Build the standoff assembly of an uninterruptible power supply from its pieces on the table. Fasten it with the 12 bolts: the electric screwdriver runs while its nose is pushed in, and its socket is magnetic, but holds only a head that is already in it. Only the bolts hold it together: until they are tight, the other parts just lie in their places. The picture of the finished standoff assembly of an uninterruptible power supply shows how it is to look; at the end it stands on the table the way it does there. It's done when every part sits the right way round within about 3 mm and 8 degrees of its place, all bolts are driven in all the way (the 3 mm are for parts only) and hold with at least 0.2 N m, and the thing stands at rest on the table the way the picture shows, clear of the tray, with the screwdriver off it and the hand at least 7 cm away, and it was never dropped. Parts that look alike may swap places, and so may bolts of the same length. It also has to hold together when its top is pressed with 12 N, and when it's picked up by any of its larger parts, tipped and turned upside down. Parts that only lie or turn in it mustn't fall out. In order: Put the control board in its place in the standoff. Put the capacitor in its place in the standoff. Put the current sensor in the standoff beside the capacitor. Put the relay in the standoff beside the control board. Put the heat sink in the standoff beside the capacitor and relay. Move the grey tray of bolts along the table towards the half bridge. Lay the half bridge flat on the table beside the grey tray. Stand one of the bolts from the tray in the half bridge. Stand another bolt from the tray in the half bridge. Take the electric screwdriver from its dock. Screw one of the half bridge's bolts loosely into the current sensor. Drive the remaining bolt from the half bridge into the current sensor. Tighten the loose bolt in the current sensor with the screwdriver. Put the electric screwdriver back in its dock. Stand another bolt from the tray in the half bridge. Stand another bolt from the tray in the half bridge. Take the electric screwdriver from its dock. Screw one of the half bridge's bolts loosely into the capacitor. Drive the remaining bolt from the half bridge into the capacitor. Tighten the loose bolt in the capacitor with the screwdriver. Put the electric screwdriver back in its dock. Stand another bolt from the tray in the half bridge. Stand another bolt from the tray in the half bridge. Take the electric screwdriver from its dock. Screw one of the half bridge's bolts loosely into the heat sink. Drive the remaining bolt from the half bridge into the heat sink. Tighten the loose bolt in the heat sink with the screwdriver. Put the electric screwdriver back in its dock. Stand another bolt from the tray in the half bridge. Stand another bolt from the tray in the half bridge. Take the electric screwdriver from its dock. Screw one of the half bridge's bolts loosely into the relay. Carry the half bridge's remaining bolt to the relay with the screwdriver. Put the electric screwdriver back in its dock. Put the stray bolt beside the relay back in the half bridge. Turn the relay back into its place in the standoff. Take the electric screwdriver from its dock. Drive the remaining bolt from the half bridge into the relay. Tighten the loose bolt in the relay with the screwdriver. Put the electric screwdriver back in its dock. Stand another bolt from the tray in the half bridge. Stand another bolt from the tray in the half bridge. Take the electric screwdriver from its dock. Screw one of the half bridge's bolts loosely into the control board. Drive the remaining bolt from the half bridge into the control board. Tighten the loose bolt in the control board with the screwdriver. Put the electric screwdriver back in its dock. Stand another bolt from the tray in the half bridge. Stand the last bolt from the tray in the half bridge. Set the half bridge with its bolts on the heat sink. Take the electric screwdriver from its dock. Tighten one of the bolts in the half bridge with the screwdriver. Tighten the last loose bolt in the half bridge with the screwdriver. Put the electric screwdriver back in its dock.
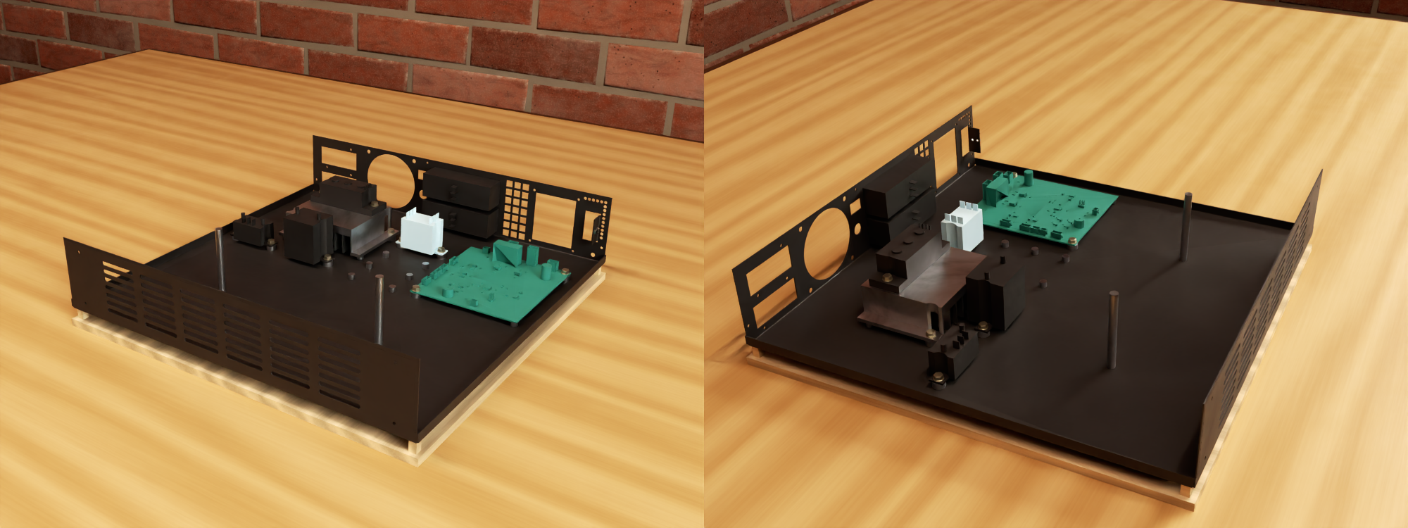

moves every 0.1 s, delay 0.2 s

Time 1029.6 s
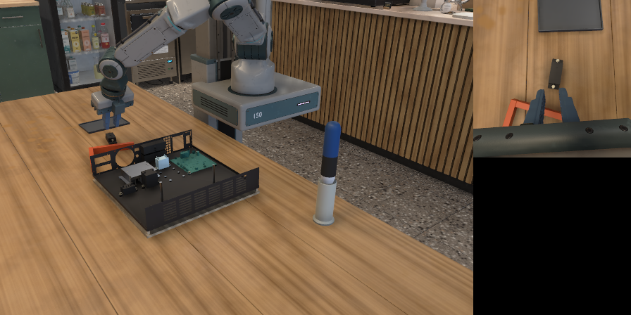C525 R407618554475590536577495564021e494517515

R497473501497469493500
R499483501497469492500
R499490500498469493504
R499496501498469493500
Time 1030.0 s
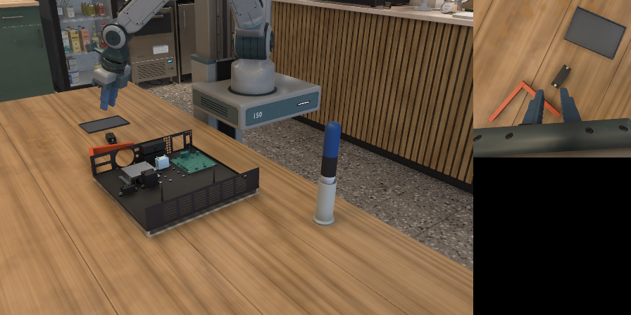C525 R406602554471594516537496593024e492494534

R500499501499469492500e482488529
R500500502500469492500
R501501501501469492503
R500501502502469493500
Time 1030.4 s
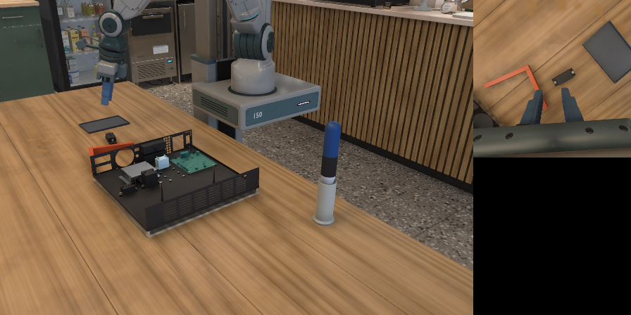C525 R405600555477597502494496600028e485485549

R500501503503469493500
R500500504503469493500
R500500504504469493503
R500500504505469494500
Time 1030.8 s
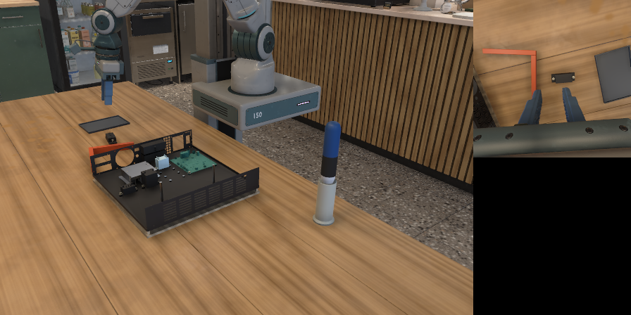C525 R405600556488599497451496587031e479484556

R500500504506470495500
R499500504506470495500
R499502505506469496504
R498506505507469497500
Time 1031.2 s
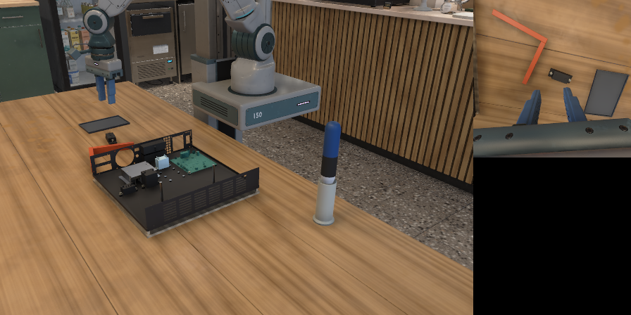C525 R405600557496600500421497562034e475485558

R499512506507470498504
R498519505508470498500
R498525505508469499504
R497530505508469500500
